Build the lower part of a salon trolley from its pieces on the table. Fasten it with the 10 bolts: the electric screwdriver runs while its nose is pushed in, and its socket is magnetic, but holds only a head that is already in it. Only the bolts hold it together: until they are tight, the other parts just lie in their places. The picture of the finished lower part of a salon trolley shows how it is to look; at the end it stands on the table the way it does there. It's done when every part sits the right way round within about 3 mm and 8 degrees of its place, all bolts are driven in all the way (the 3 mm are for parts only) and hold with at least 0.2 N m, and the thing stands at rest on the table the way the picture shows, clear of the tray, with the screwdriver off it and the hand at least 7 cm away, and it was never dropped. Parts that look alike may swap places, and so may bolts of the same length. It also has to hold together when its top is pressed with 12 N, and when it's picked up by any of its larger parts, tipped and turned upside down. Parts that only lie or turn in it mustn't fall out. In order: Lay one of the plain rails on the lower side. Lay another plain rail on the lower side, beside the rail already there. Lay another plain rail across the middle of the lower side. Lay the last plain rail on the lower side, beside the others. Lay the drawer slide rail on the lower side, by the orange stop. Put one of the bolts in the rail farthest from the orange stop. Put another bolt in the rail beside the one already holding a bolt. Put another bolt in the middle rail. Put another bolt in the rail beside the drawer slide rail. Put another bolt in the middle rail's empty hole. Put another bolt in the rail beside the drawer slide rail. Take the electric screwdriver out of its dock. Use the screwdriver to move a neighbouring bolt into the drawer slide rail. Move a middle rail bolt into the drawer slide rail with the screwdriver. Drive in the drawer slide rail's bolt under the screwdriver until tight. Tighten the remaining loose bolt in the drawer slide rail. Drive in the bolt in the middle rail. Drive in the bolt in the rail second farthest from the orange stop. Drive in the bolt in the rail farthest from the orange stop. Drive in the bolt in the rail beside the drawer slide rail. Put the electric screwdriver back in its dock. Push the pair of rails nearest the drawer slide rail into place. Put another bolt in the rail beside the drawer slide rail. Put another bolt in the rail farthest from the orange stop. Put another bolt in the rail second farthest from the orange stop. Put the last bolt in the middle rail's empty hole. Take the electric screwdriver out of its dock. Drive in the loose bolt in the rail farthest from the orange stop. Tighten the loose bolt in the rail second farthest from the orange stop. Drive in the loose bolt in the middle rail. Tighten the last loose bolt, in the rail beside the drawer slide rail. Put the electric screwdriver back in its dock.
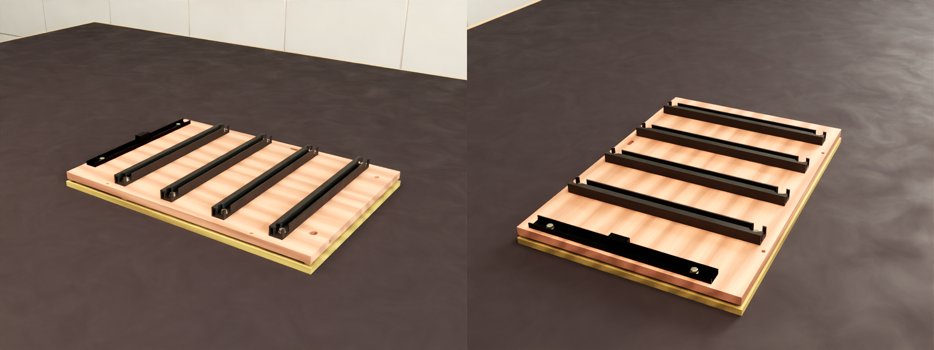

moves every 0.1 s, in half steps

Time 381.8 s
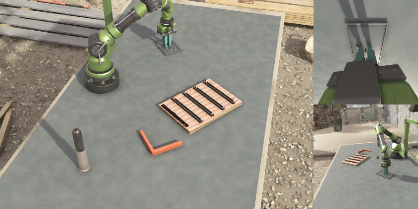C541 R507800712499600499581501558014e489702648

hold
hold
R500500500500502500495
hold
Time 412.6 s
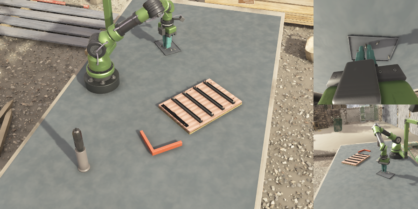C541 R508797705499600500437500577011e493704638

R515514514
R506514506
R503510501
R502506499e506508498
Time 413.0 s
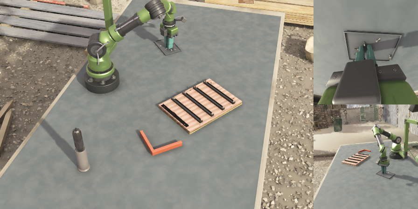C541 R510800707499600500437500577011e494706640

R500504500
hold
hold
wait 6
R499500498
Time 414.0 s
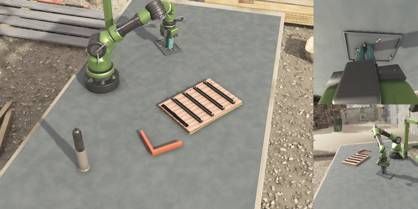C541 R510800707499600500437500577011e494707640

hold
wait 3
R501500502
hold
hold
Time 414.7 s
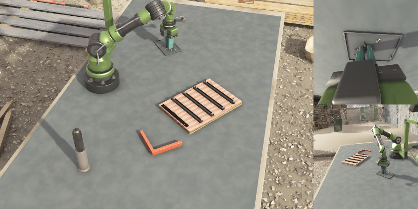C541 R510800707499600500437500577011e494707640

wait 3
R500500500500500500497
hold
hold
R500500500500500500497
hold
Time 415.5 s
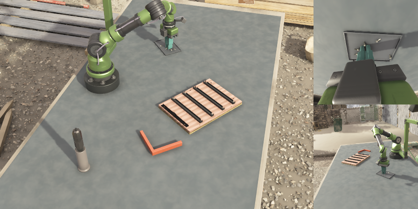C541 R510800707499600500437500577005e494707640

hold
hold
hold
R500500500500500500508
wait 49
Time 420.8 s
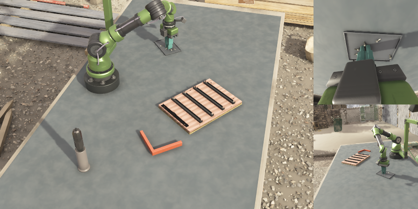C541 R510800707499600500437500577006e494707640

R500496500500500500504
R502488499
R501474497
R504460492499502498500
